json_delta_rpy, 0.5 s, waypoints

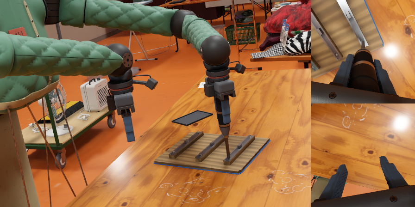R 600 -213 201, 0 0 -100, 50 -87 0, 60. L 804 11 162, 0 1 -100, 64 -77 -1, 35. Camera 1190 -1274 635, -41 87 -29, 91 38 -15

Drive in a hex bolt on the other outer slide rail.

{"right": {"position": {"x": 0.2, "y": -0.1, "z": -0.1}}, "left": {"position": {"x": -0.2, "y": 0.2, "z": -5.4}, "rotation": {"roll": -0.1, "pitch": 0.3, "yaw": 0.1}, "grip": 0.23}}
